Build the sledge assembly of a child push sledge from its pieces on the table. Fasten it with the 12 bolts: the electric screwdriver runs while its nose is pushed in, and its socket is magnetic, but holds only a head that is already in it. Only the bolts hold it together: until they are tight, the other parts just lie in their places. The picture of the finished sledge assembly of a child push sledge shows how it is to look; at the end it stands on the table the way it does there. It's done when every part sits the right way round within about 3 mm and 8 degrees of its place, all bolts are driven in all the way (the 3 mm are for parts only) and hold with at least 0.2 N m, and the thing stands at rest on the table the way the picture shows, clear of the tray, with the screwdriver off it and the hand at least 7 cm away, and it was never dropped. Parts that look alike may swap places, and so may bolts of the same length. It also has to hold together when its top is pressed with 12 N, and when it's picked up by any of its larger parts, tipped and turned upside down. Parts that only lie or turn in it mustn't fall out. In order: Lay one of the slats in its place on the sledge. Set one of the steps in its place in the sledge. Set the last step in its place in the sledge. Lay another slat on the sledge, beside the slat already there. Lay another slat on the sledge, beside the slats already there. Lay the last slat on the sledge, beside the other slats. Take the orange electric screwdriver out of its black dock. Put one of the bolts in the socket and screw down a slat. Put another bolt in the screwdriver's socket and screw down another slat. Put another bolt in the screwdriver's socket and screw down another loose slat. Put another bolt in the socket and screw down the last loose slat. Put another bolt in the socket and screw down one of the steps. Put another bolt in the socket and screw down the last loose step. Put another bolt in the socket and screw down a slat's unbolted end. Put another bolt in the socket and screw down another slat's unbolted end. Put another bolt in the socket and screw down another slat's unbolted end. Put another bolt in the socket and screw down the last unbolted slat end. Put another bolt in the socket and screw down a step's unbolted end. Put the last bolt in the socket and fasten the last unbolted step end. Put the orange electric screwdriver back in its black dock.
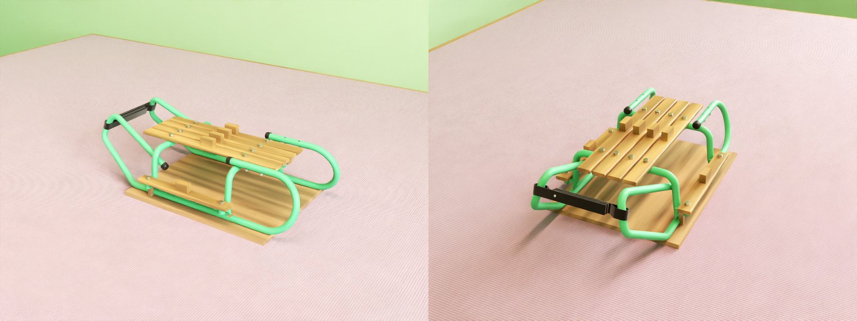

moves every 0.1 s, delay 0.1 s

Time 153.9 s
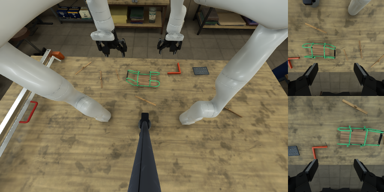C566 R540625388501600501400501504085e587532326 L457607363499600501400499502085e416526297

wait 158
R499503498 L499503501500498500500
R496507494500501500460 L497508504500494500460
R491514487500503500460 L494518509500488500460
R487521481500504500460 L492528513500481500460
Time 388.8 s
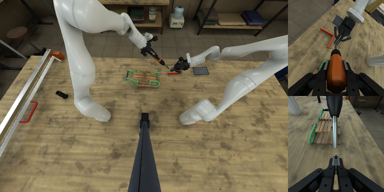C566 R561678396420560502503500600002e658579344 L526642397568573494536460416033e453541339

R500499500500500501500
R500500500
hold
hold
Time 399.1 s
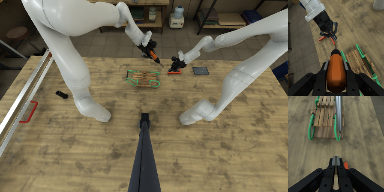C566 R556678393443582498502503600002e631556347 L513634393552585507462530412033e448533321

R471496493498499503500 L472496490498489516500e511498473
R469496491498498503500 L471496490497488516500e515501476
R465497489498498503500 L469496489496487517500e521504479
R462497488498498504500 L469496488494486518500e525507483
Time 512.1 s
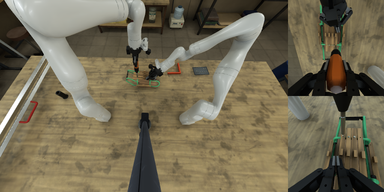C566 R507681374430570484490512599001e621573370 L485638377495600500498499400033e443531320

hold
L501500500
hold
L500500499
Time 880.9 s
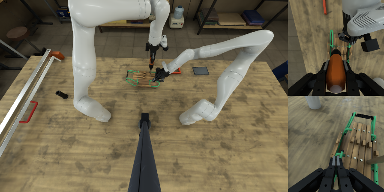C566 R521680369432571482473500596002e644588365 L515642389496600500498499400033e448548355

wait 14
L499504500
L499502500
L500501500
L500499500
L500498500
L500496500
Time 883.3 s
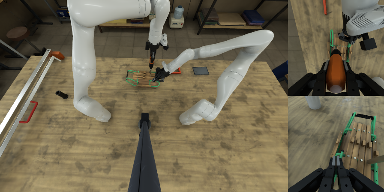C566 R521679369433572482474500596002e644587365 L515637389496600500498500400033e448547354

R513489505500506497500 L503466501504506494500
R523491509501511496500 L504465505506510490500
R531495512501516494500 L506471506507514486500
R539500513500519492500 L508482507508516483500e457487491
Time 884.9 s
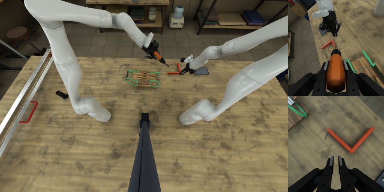C566 R592683392481596522580502560012e625543331 L525642397568574499458537417033e401558371

R551506516491525493500
R551506517490525494500 L499499499500500499500
R551508517490525496500e499513524
R549511517490524497500 L500499500
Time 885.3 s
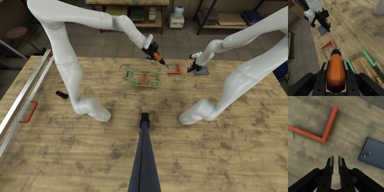C566 R610685398494599514595502531012e622545338 L525642397568573499458537417033e400558372

R546512516490523497500
R539511515491520498500
R531511511493516499500
R521511507495511500500
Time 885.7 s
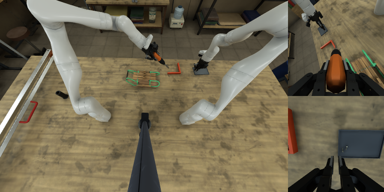C566 R630690405498600501600502497012e625554349 L525642397568573499459537417033e401558372

R511508505
R505505503499502499500
R502503501
hold
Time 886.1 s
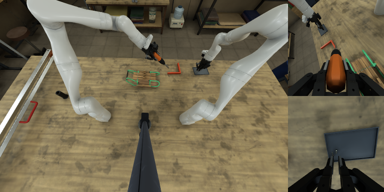C566 R633693406499600498600501491012e626557352 L525642397568573499459537417033e401558372

hold
hold
hold
hold
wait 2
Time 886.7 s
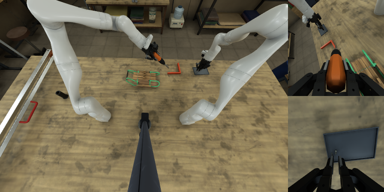C566 R633693406499600498600501492012e626557352 L525642397568573499459537417033e401558372

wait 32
R500501502500502500500
R500502504500504500500
R501504507500507500500
R502506509500510500500
R502507509500510500500
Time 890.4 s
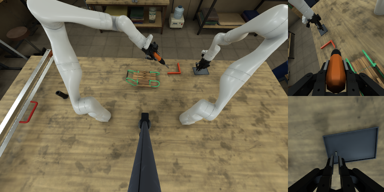C566 R633694409499600499599501484012e625559355 L525642397568573499459537417033e401558372

R501508508500509500500
R501508506500506500500
R501508502500503500500
R500506501
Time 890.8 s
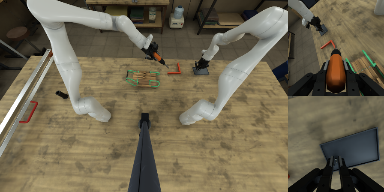C566 R634697411498600498596501473012e625561358 L525642397568573499459537417033e401558372

R500504501
R499504499
hold
R499501499
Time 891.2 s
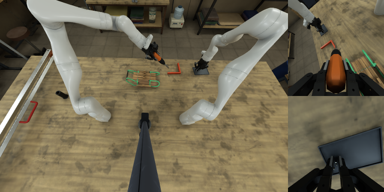C566 R634699412499600499596501473012e625562358 L525642397568573499459537417033e401558372

R500501499500500500495
hold
hold
hold
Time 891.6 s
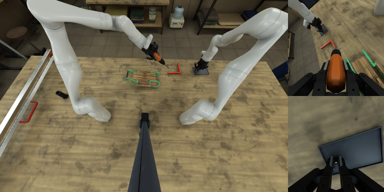C566 R634699411499600499596501473006e625562358 L525642397568573499459537417033e401558372

R500498500500500500497
hold
R500501501
hold
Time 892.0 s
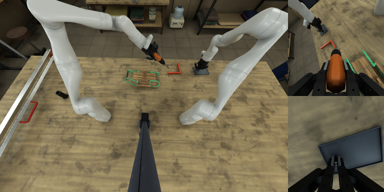C566 R634699411499600499596501473006e625562358 L525642397568573499459537417033e401558372

hold
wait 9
R500499499
R500497499
R503495500
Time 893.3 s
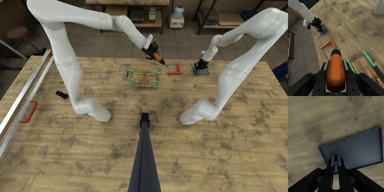C566 R634699411499600499596501473006e625562358 L525642397568573499459537417033e401558372

R507493501
R510495500
R509499500
R506502501
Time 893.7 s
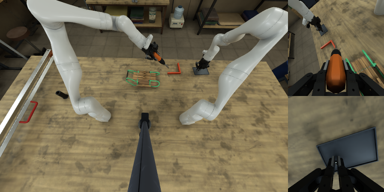C566 R637697411499600499596501473006e626561357 L525642397568573499459537417033e401558372

R503505500
R501504500
R500504499500500500505
hold
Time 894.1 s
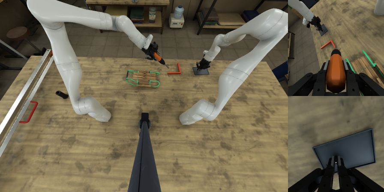C566 R638698411499600499596501473006e627562357 L525642397568573499459537417033e401558372

R500501500
hold
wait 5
R500498499
R499495498500499500503
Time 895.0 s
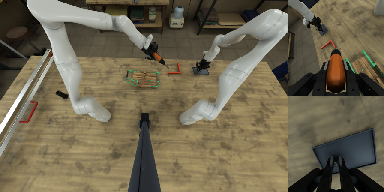C566 R638699411499600499596501473011e627562357 L525642397568573499459537417033e401558372

R499490494500495500500
R499487491500491500500
R500488489500489500495
R499491489500489500500e506492487
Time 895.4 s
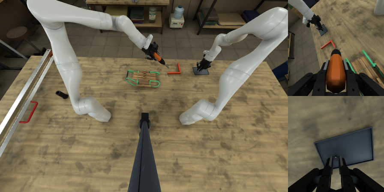C566 R637694408499600499599501484014e627559353 L525642397568573499459537417033e401558372

R498495492500493500500
hold
hold
hold
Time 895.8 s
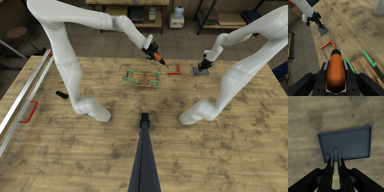C566 R637693406499600499599501490009e628557351 L525642397568573499459537417033e401558372

hold
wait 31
R500501500
R500503501
R500506501
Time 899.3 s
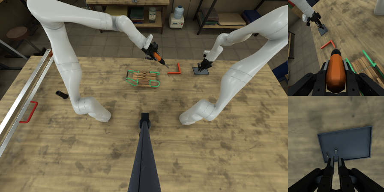C566 R637693406499600499599501490009e628558351 L525642397568573499459537417033e401558372

R500508501500499500500
R500509501
R499509500
R499508500
